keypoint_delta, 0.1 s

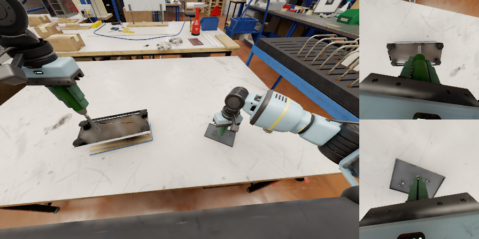R 207 496 339, -3 100 -7, -99 -4 -13, 2. L -303 235 267, 0 100 -1, -100 0 -3, 31. Base. Camera 537, 0 76 65, 100 0 0

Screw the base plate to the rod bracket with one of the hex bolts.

R477495517477494463486492468 L548499514530500497470500503 B500500500
